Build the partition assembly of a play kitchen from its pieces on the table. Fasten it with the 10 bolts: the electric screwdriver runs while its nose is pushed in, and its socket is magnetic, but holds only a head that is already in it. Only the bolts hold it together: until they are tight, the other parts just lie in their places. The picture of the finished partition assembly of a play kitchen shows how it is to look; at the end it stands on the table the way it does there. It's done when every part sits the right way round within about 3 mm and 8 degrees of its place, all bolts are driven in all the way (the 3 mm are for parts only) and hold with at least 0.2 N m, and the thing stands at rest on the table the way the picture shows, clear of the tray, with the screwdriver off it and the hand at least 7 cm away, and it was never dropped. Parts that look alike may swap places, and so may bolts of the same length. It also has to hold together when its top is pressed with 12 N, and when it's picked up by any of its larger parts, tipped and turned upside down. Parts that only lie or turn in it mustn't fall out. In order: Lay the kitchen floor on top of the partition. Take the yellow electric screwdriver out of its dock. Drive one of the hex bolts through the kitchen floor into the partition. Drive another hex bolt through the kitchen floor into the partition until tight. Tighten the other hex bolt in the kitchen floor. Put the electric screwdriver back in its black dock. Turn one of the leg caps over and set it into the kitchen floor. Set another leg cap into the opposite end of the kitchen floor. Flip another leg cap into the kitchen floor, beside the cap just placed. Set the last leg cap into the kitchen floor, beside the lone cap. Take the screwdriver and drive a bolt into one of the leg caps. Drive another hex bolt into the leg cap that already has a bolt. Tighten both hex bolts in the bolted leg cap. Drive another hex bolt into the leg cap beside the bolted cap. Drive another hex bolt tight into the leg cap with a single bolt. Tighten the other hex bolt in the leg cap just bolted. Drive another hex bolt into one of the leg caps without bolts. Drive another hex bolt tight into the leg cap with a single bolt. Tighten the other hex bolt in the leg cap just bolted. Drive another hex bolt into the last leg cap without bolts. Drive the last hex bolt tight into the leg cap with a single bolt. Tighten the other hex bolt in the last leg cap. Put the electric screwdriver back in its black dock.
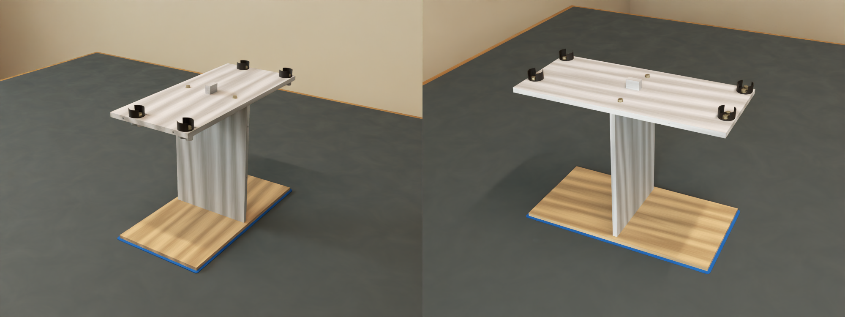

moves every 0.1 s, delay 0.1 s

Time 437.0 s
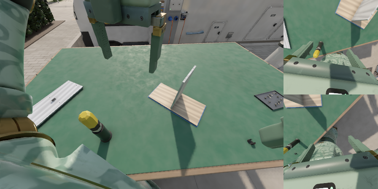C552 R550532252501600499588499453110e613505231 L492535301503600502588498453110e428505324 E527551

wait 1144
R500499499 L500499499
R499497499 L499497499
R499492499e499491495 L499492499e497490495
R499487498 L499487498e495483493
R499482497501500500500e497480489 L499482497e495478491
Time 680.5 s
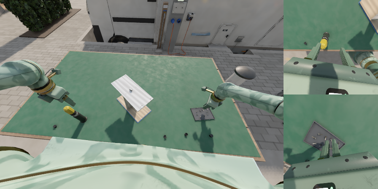C557 R614660328501600501559499581010e622565268 L399614309502600503597499477062e361538250 E505557

L482508494500486500500
L490508497500493500500
L496507499
L499503500500500500500
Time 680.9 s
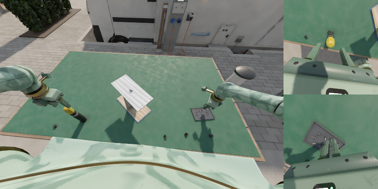C557 R614660328501600501559499581010e622565268 L394617307501600503600499490062e361537247 E505557

hold
hold
hold
R500500499 L501500500
hold
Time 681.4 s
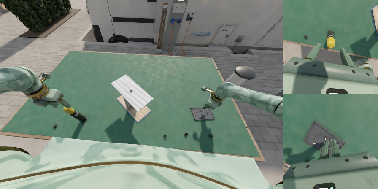C557 R614660328501600501559499581010e622565268 L394617307502600503599499490062e361537248 E505557

hold
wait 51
R501500500500500500503 L500500500500500500486
R502502499500499500503 L500502499500497500500
R504506498500499500496 L500504499500494500500
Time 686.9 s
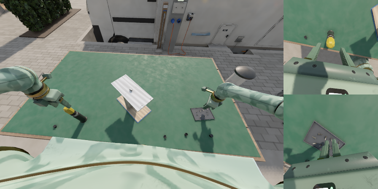C557 R614660328501600501558499581013e622565268 L394618307502600503600499490062e361537248 E505557

R505512496500498500500 L499510499500490500500
R507517494500498500500 L499516499500487500500
R506517494500498500500 L500521498500488500500
R505513496 L500524498500491500500
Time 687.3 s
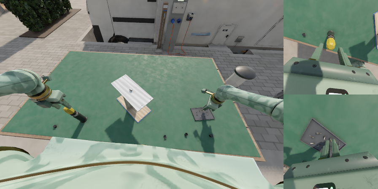C557 R617666326501600500556499583008e621568268 L394623307501600503600499506048e361538250 E505557

R503509499 L500526498
R501507500 L500527499
R500504500 L500526500501500500500
R500502500 L500522501
